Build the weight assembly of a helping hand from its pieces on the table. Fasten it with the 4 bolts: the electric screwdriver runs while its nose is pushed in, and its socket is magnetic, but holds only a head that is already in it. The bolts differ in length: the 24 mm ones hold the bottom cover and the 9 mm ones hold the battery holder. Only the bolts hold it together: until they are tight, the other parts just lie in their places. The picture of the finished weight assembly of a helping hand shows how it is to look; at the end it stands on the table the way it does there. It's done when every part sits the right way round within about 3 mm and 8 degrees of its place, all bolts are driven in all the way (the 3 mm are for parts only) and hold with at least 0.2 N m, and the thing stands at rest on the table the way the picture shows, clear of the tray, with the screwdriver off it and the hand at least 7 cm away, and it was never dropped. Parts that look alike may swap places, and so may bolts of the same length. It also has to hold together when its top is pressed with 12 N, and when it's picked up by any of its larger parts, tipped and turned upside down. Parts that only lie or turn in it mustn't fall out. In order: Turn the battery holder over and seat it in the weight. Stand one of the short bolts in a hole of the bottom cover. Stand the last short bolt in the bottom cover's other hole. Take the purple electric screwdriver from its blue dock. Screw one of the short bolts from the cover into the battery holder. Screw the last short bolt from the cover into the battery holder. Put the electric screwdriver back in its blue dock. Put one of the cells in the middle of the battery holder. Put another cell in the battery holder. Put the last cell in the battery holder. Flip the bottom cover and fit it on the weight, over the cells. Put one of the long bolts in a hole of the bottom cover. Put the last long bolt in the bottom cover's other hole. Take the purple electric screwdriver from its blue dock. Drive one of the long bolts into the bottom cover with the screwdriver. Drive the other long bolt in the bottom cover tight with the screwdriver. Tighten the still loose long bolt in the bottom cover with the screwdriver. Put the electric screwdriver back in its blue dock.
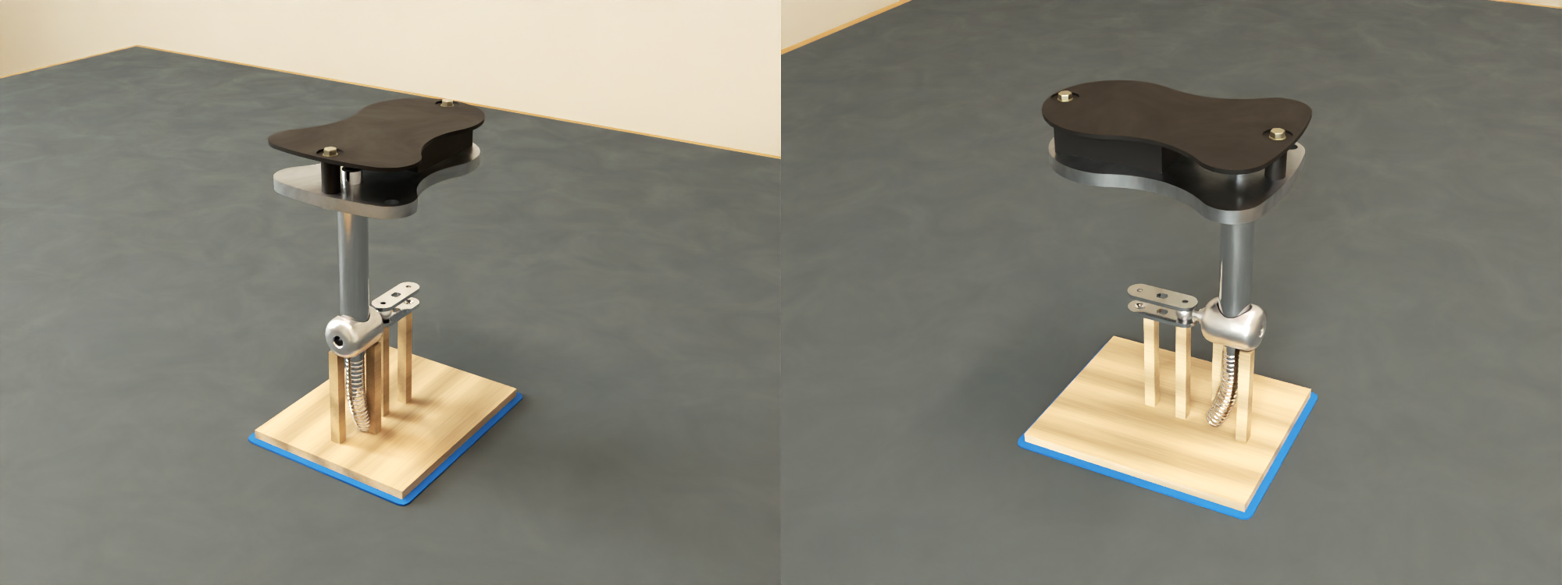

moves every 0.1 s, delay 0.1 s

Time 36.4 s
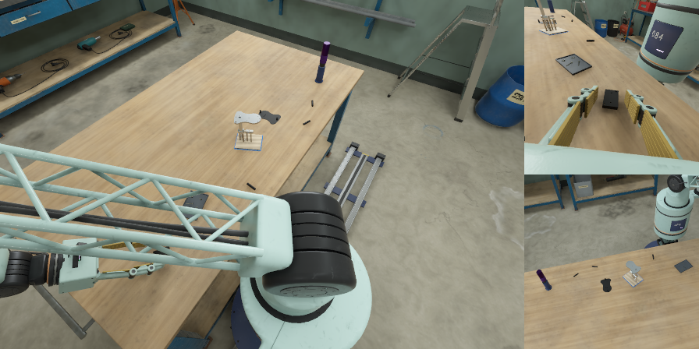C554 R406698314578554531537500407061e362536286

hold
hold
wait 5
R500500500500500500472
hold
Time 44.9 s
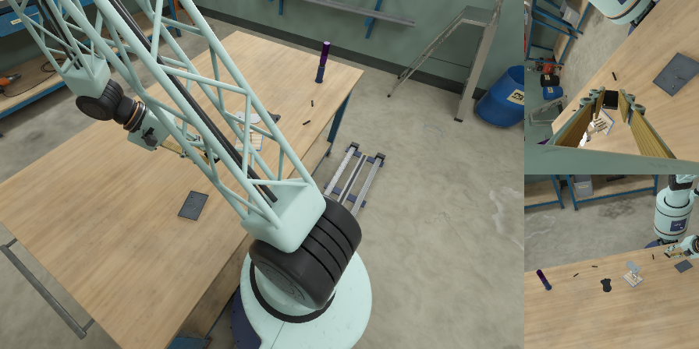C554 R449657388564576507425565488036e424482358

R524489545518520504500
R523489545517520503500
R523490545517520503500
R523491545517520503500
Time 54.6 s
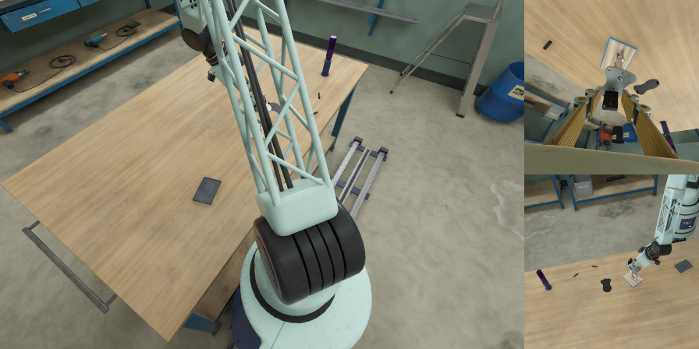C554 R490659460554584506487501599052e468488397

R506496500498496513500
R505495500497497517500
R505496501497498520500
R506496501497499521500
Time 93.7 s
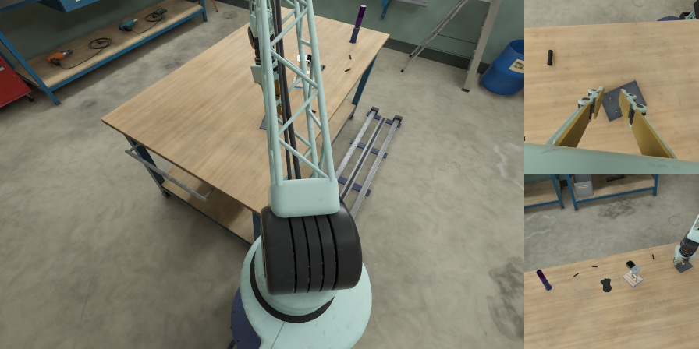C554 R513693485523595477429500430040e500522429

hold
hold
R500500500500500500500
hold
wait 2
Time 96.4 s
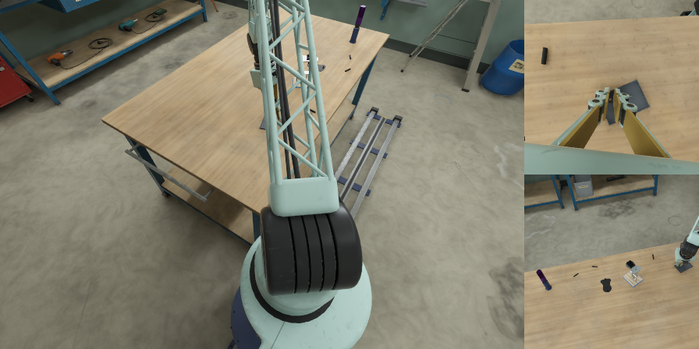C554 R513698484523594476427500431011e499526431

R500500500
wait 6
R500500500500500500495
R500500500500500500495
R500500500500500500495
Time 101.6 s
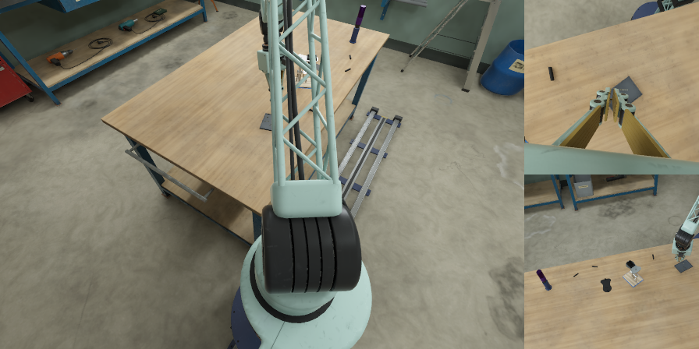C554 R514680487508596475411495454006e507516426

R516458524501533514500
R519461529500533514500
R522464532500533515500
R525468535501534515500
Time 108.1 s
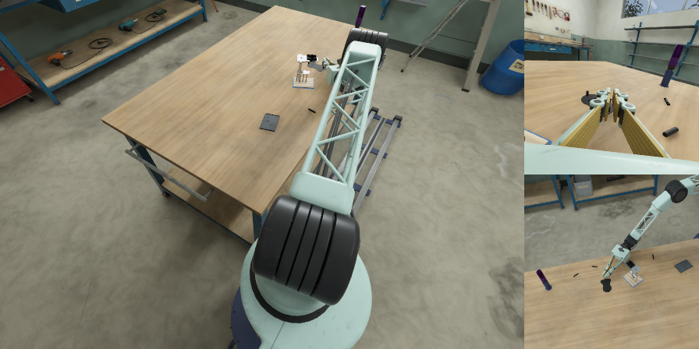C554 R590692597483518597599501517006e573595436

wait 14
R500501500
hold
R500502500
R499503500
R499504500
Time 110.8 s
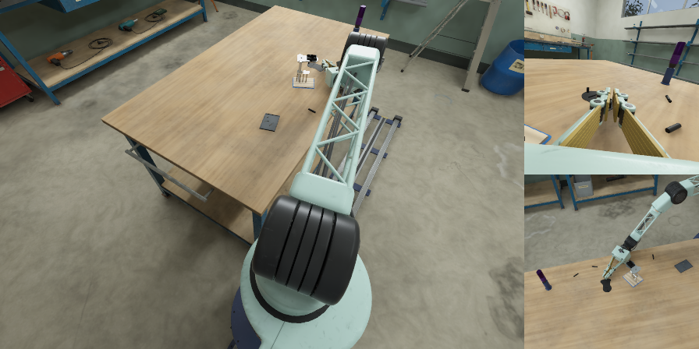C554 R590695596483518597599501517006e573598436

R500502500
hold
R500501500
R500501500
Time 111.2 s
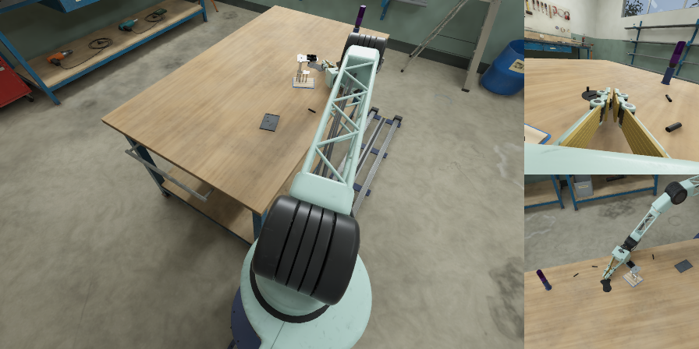C554 R590696596483518597599501517006e573598436

R500502500
hold
hold
hold
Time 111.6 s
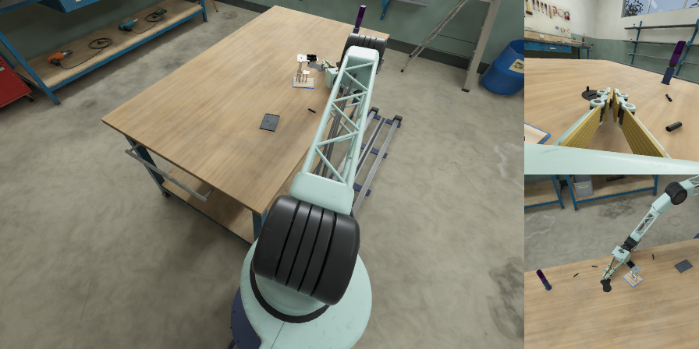C554 R590696596483518597599501517006e573599436

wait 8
R500500500500500500514
R500500500500500500510
hold
hold
hold
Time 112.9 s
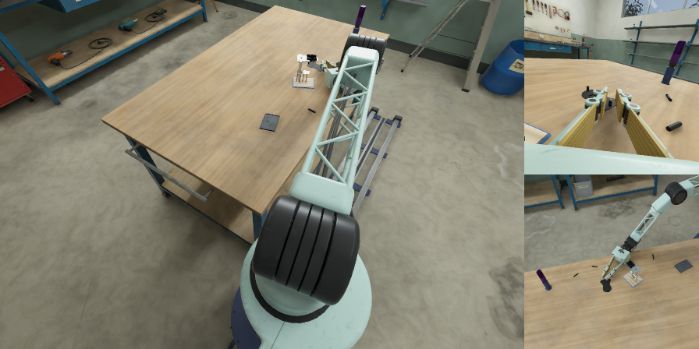C554 R590696596483518597599500517015e573599436

hold
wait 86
R500497499
R499490499500499499500
R499480499499496496524
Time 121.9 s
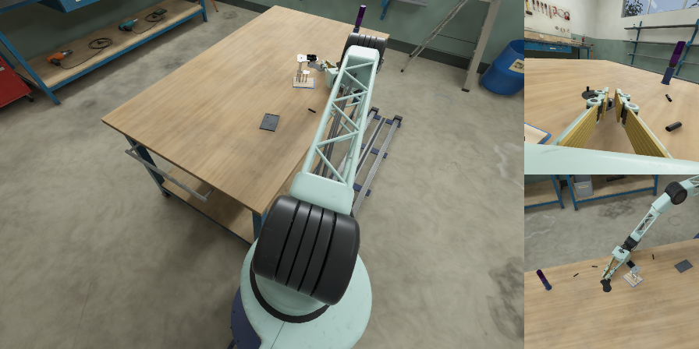C554 R590695596483518597599500517016e573598436

R499471498498492493500
R497463495498487490500
R494456492497483486500
R491454488497479483500
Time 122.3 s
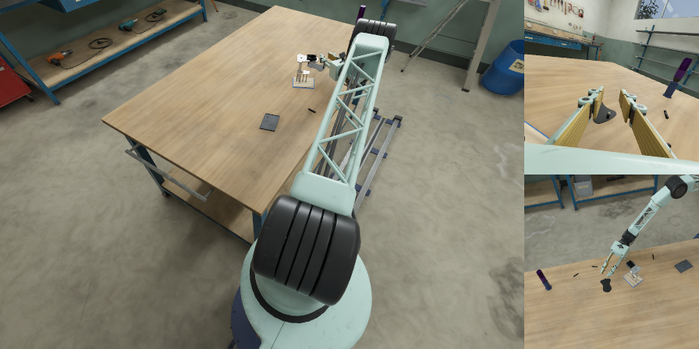C554 R589683595474522594595489529040e576588435

R487453484497477481500
R482458478497476481500
R477459473498475481500
R475463468498475481500
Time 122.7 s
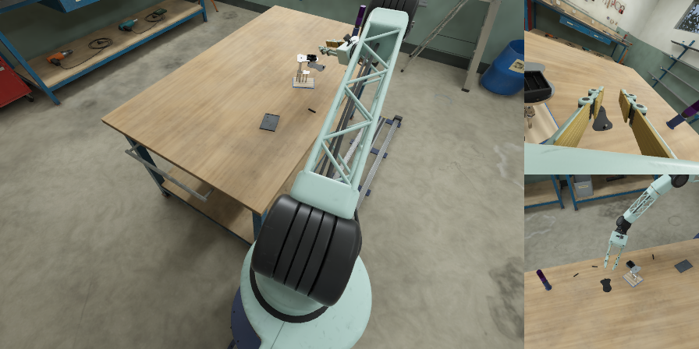C554 R583664587456534583577466555040e580570431

R473467466498474482500
R472472464498473482500
R471480463498473482500
R468485461498472482500
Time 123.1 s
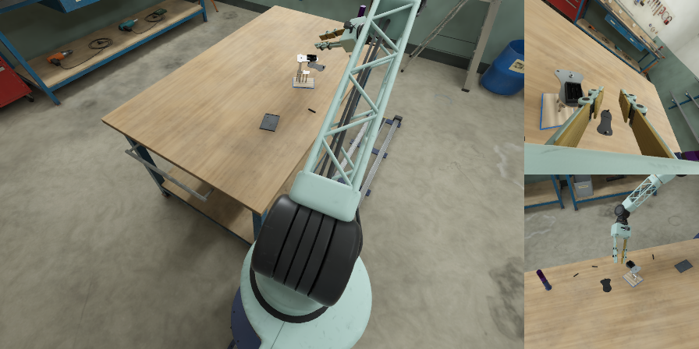C554 R572652573442548566543450575040e579552427

R466489459499472482500
R466494458499472483500
R466497458499471483500
R465501459499471483500
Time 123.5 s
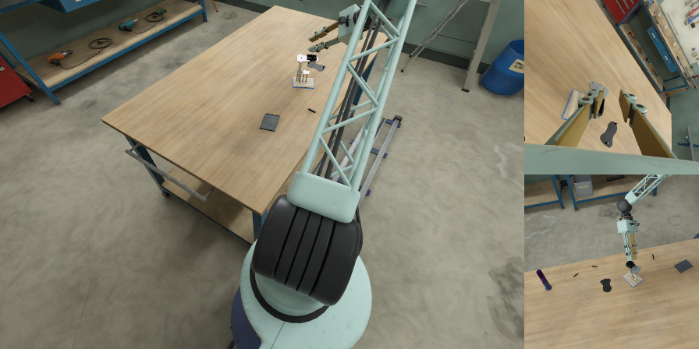C554 R559648557436563545501443582040e573539425

R465504459499471483500
R466507458499471483500
R467511459499470483500
R468514459499470483500
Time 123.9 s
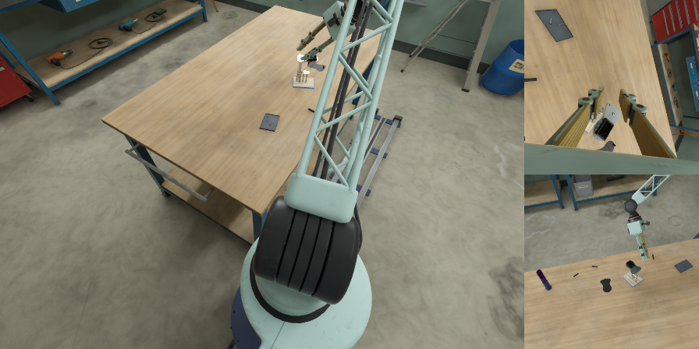C554 R545650540441577522457446572040e563528424

R468519460499470483500
R468522461499470483500
R470526463499470483500
R472529466499469483500
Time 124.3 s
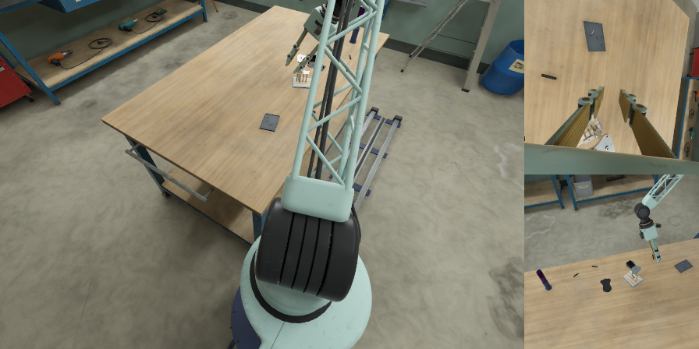C554 R533657524455589503421458545040e549521424

R474532468499469483500
R476535471499470483500
R477539472499470483500
R479541476499470484500
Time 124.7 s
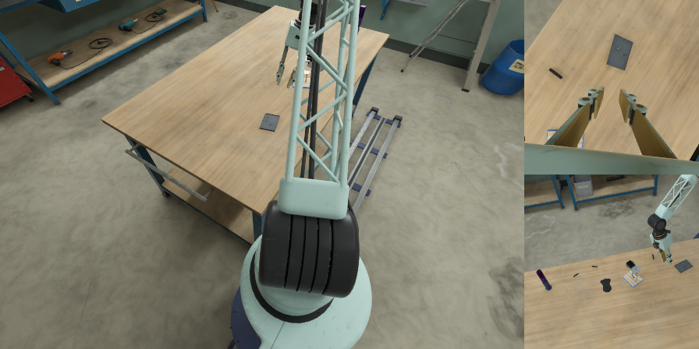C554 R523669513474596490404475512040e532519427

R481541480499471484500
R486537484499475486500
R490531488500480489500
R495521493500487492500
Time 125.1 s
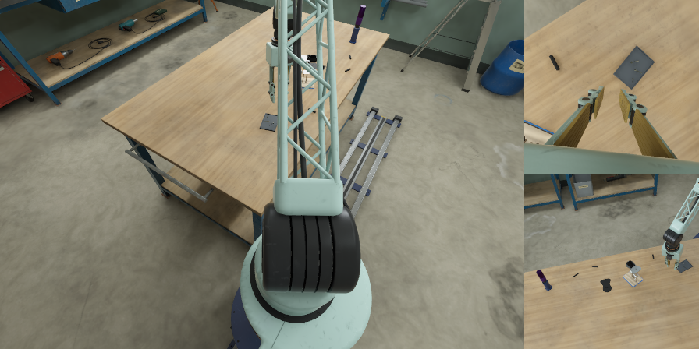C554 R515686504500599484405495469040e515523430

R497509497
hold
hold
hold
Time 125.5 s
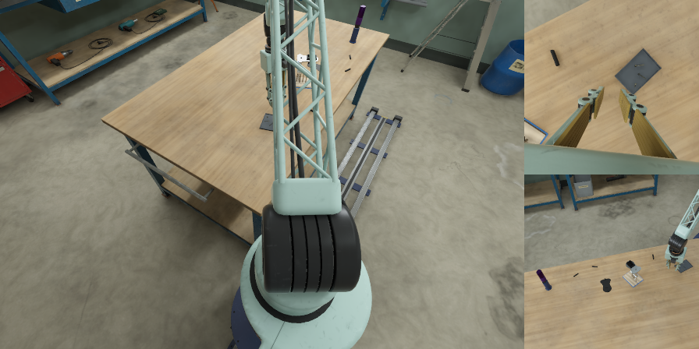C554 R514690503507599485408500462040e510525431

hold
B500503500
B500514500
B500529500
B500541500
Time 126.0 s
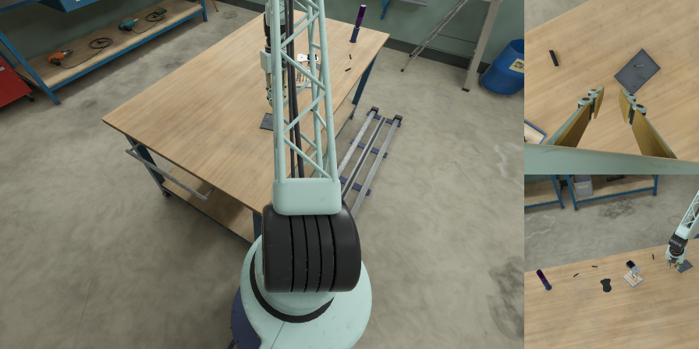C555 R514691503507599484407500462040e509525431

R500500499 B500544500
B501536500
B501521500
hold
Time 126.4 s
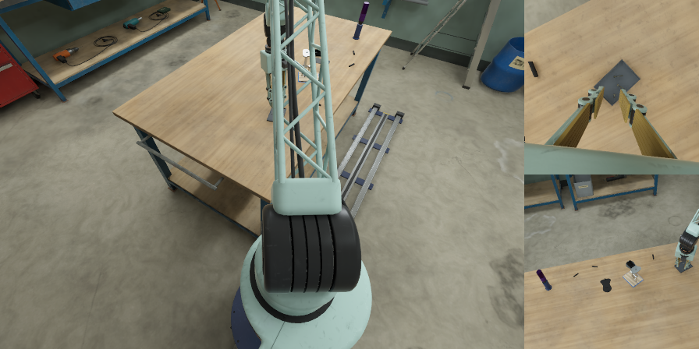C554 R514690503507599485407501462040e510525432

hold
hold
hold
hold
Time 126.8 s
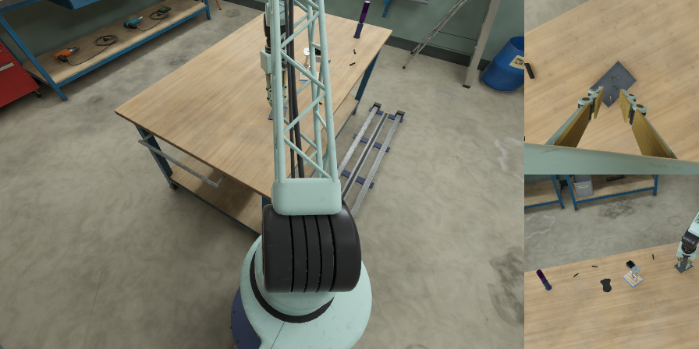C554 R514690503507599485407501462040e510525431

hold
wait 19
R500500500500500500470
R500502500500501500500
R500503500
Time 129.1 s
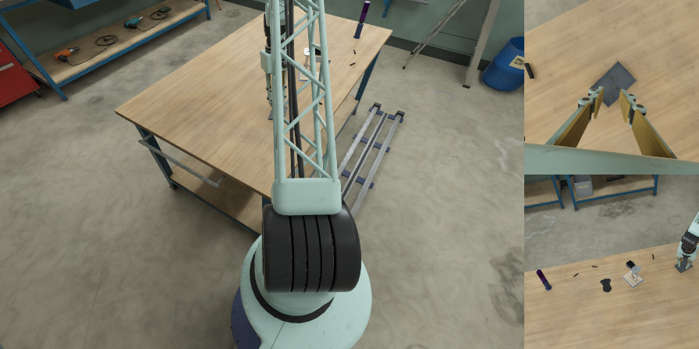C554 R514690503507599485407500462040e510525431

R500505500500502500500
R500505500
R500506499500502500500
R500505499500502500500
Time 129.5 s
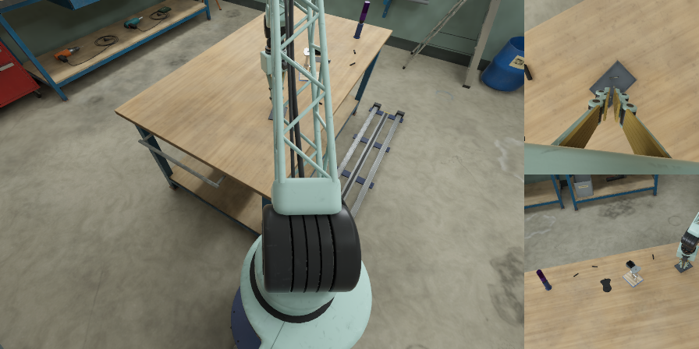C554 R514692503506599484407500464010e510526432

R500505499500502500500
R500506499500502500500
R500506499
R500505500501501500500
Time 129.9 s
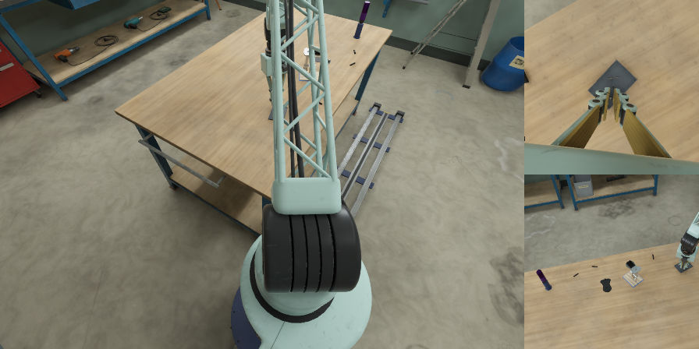C554 R514694502506599484406500467010e510528433

R500504500501501500500
R500504500500501500500
R500503500
R500502500
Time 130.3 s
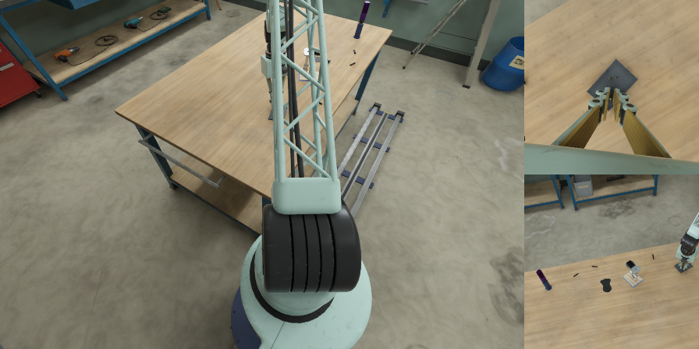C554 R514696502506599485405501468010e510529433

R501501500
R503501500
R503500500
R503499501
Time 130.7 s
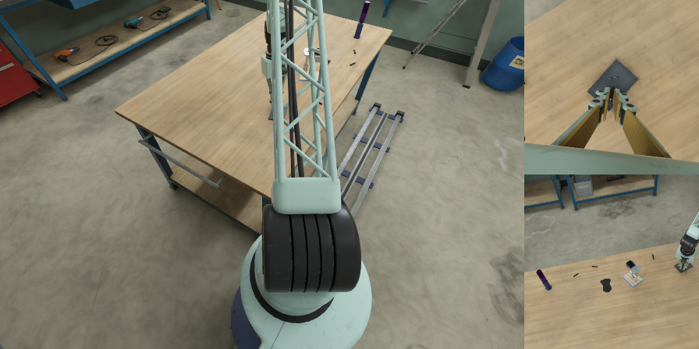C554 R515697502506599484405501468010e510530433

R502499501
R502500501
hold
R500500500
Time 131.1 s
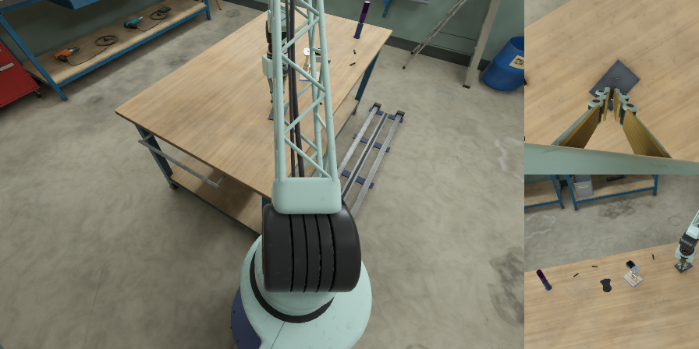C554 R516697503506599484405501468010e511530433

R499500499
R498500499
hold
hold
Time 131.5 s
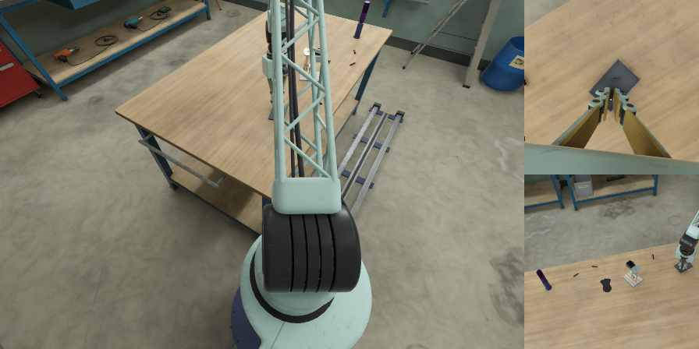C554 R515697502506599484405501468010e511530433

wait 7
R500499500
R500497500499499500500
R499494500497496499500
R499493501495494498530
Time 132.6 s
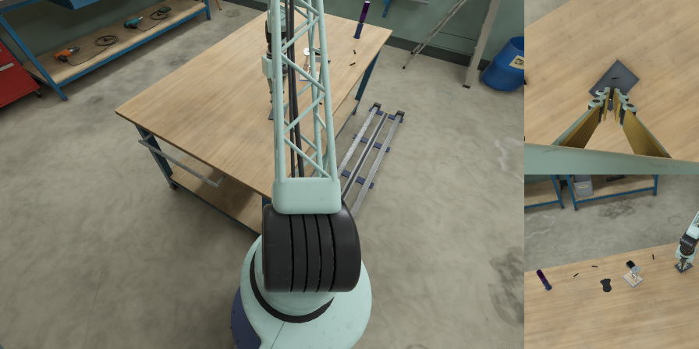C554 R515696502506599484405500468010e511529433

R500493502493493497500
R500495502493494497500
R500498501
hold
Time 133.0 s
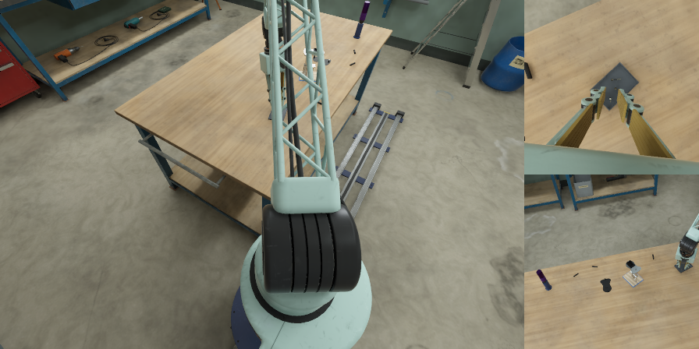C554 R515693503510597477408500460038e508533435

R500500500
hold
hold
hold
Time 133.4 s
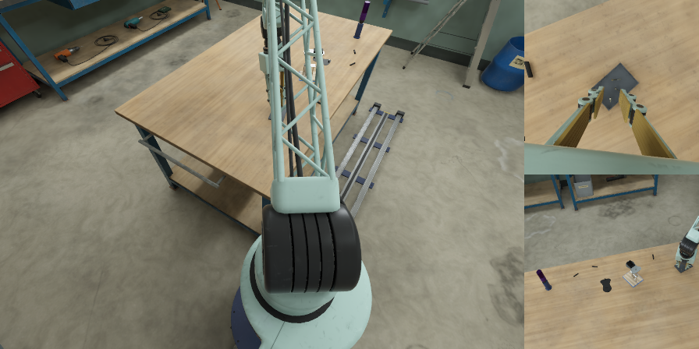C554 R515693503511596476409500459040e508534435

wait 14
R500501500500498500500
R500502500500497500470
R500503500500496500500
R501504500500495500500
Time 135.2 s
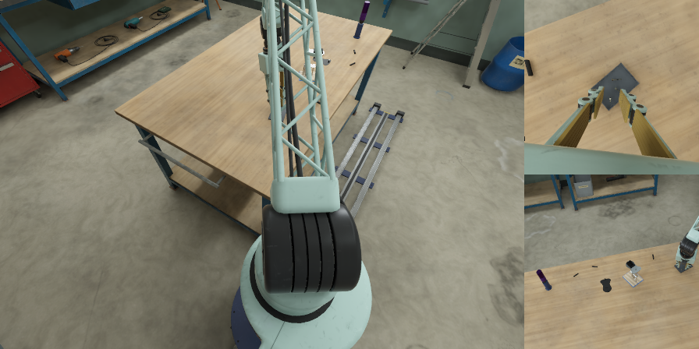C554 R515694503512596476410500457040e508534435

R501505500500495500500
R501506500500496500500
R500506500
R500505500
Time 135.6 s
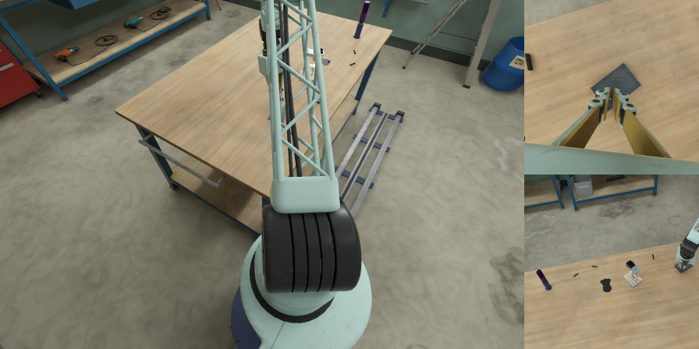C554 R515696503513596477413500451010e507535436

R500504500
R500504500
R500503500
R500503500
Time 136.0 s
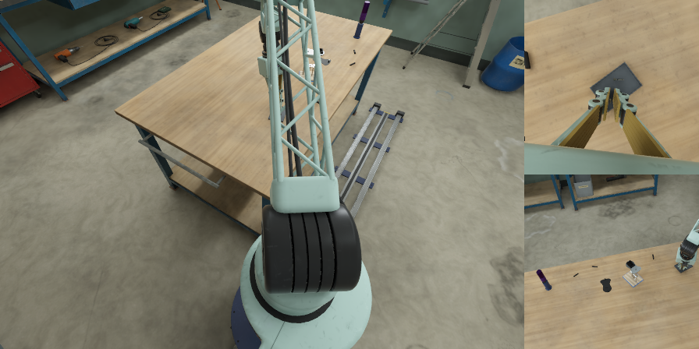C554 R515698503513596477413500451010e507537436

hold
R500503500
R500500500
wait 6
R500500500500500500495
R500500500500499500495
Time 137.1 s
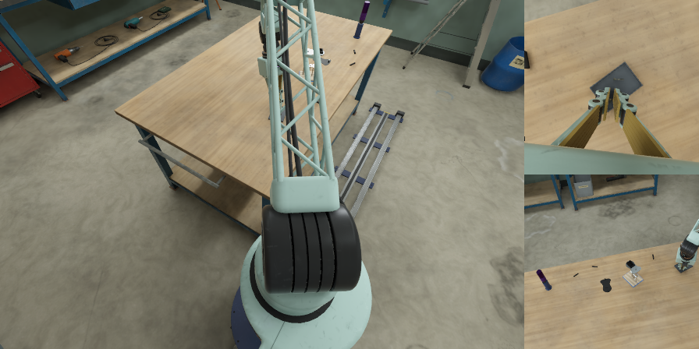C554 R515698503513596477413500451010e507537436

R500500500500499500495
hold
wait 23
R500499500
R500495500
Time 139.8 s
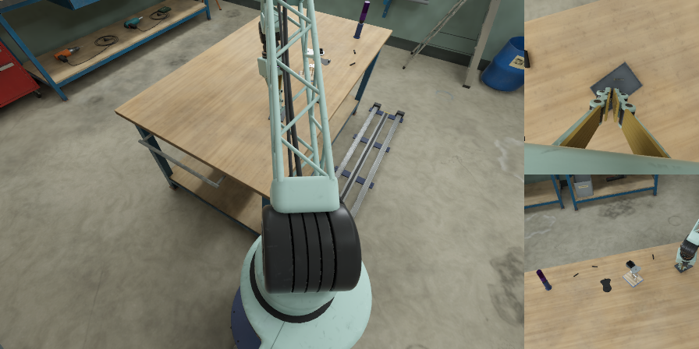C554 R515698503514596477413500450006e507537436

R500490501499499499500
R499485501499498497500
R498482501497495494500
R498478500495492491500
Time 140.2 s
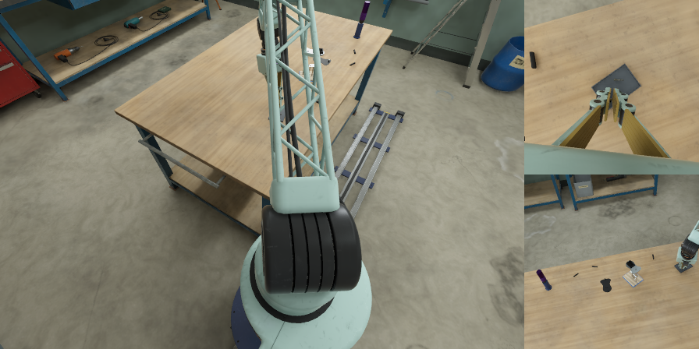C554 R515693504516596476414502448006e506535435

R498477502493489488500
R497477503492487485500
R496479504492485483500
R494480504491485483500
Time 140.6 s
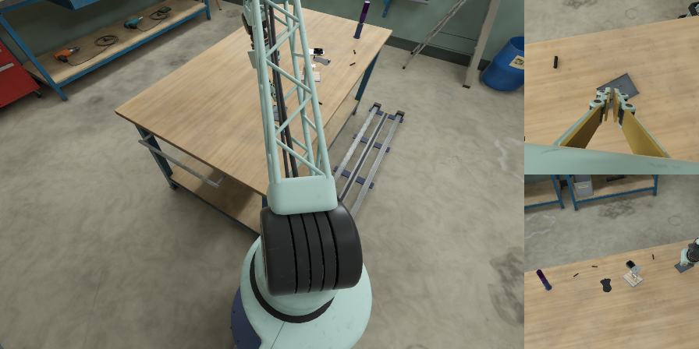C554 R514685504532591473423508437006e497535435

R494480505491485482500
R494480506491485482500
R493480506491485482500
R493480507492485482500
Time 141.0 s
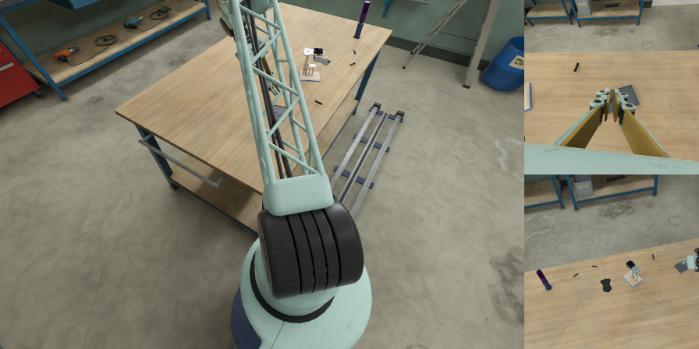C554 R512676506556578472440515421006e483542435

R492480507492484482500
R491480506491484482500
R490480507491484482500
R491479507492485482500
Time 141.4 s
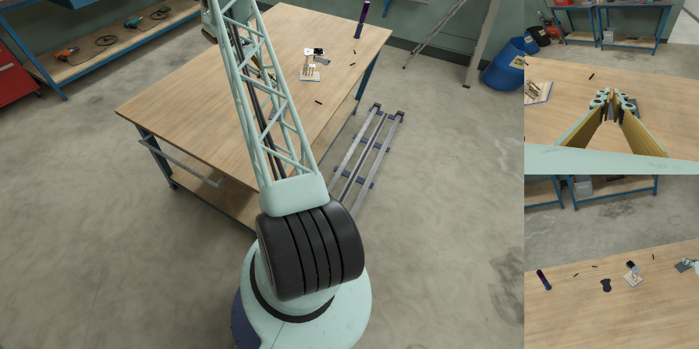C554 R508667509579558479465515408006e470548435

R492479507492485482500
R492480507492484482500
R492480507492485483500
R492481506492486484500
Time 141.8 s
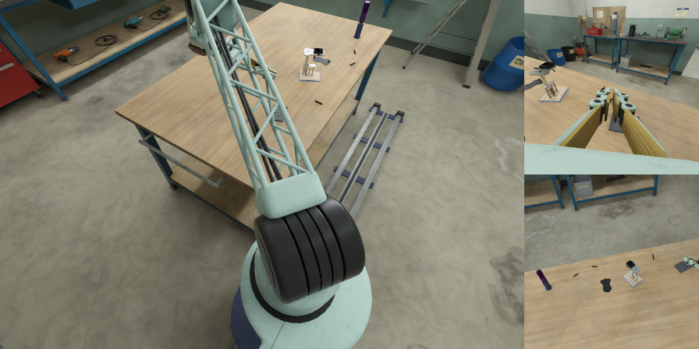C554 R505658512593537493488509401006e460553432

R493484505493488486500
R494488504495489488500
R496491503497493491500
hold
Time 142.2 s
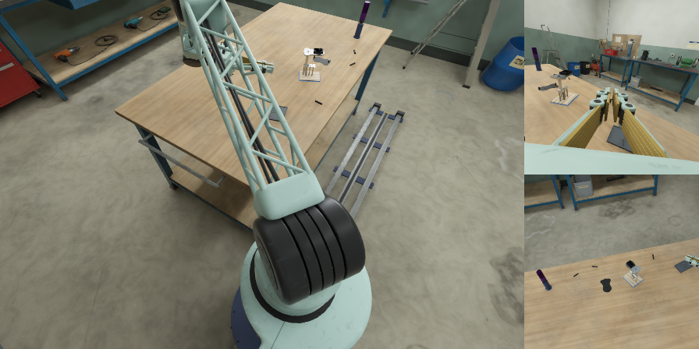C554 R502652514598521506506501400006e453553430

hold
hold
hold
hold
